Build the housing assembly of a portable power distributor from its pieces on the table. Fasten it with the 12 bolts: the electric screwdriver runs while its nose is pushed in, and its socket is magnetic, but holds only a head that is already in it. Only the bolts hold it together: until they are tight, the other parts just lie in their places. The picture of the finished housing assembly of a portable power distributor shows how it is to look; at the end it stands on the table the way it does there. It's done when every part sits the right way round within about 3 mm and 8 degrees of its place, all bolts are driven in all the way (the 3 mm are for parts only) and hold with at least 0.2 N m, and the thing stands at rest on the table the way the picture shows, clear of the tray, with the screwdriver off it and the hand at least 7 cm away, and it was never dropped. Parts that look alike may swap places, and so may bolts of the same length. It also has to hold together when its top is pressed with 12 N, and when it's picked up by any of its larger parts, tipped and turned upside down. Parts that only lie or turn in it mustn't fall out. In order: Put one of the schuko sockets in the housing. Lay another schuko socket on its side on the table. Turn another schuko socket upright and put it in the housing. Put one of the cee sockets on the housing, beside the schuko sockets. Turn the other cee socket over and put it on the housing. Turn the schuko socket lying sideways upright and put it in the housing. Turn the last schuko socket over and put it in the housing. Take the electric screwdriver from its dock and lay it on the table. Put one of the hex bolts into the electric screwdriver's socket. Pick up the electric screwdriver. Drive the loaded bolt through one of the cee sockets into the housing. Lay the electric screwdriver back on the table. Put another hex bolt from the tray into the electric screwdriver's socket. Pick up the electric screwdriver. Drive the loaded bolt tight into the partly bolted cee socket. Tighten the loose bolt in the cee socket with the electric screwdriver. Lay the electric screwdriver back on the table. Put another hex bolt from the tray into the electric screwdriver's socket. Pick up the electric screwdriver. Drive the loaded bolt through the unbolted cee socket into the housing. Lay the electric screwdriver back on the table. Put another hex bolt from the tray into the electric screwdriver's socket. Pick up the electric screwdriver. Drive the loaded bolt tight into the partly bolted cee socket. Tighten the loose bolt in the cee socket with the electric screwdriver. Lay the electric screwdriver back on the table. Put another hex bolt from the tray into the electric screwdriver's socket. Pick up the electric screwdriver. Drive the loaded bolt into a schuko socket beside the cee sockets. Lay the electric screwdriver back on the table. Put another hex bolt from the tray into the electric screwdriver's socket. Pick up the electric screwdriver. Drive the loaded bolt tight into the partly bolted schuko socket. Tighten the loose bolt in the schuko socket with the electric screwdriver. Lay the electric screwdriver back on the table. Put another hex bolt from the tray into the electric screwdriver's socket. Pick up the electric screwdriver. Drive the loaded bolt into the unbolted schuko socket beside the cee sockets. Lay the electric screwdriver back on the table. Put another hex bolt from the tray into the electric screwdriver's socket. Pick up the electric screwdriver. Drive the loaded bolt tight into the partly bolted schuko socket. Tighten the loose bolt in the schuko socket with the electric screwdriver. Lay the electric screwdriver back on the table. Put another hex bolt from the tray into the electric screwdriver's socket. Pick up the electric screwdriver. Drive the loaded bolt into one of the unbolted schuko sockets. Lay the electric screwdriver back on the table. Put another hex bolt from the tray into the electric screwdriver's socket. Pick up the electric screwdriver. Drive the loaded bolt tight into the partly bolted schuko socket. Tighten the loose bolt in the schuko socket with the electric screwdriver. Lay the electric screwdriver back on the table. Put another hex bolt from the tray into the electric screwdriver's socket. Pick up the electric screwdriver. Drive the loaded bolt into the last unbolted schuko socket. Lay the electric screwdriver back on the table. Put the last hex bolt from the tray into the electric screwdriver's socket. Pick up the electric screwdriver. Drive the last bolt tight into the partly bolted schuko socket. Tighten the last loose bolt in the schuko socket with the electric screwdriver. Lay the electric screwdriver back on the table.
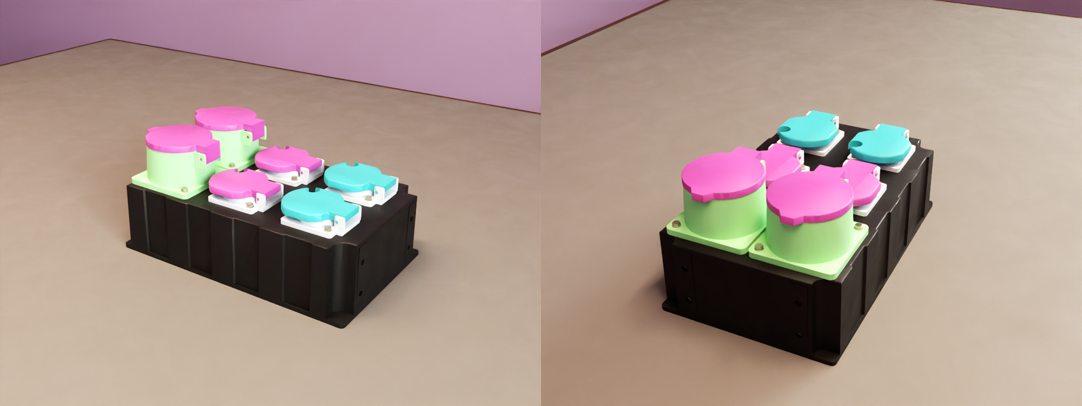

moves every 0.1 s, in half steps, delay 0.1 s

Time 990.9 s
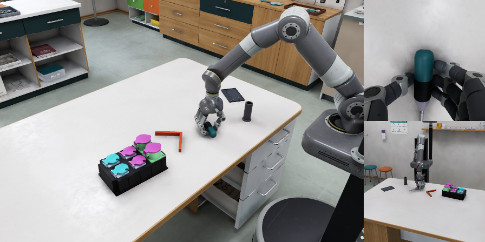C535 R534723555499600500404499472031t500471675i530525678m500525678r470525678e597585521

Ri500487496m500486496r500485495
Rr500484495
hold
Rm500485495
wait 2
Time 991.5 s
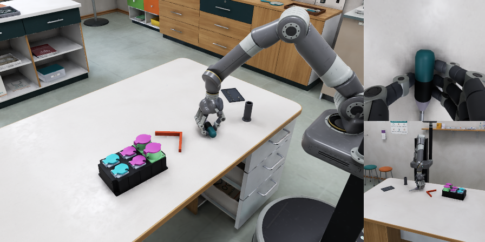C535 R534723555499600500404499472030t500472675i530525678m500525678r470525678e597585521

hold
hold
hold
hold
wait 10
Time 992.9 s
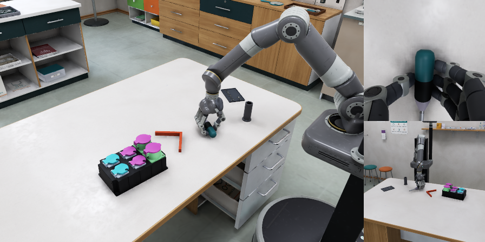C535 R534723555499600500404499472030t500472675i530525678m500525678r470524678e597585521

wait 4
Ri500486495
hold
hold
hold
Rt500524491i500487496
hold
hold
